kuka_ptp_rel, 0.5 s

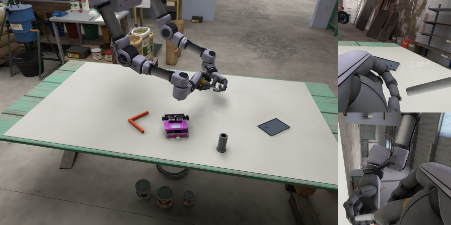R joints 16 -2 66 89 -73 -149, 536 1 173, 67 63 -40, -43 76 49, 25, tips 15 22 124, 22 64 125, 5 61 126, -12 56 122, -30 57 109. L joints 21 0 51 77 -38 -38, 590 81 90, 16 -76 -63, -97 -1 -23, 0, tips 16 -41 108, 21 -53 109, 5 -44 69, -11 -41 62, -27 -39 56. Torso joints 605. Base. Camera 851 -1183 827, -34 74 -58, 90 43 1

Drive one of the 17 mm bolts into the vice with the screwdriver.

R: PTP_REL {A1 0.10, A2 0.00, A3 -0.08, A4 -0.09, A5 -0.22, A6 -0.31}
R: GRIP(10.8)
L: PTP_REL {A1 0.10, A2 -0.06, A3 -0.31, A4 -0.22, A5 0.05, A6 0.79}
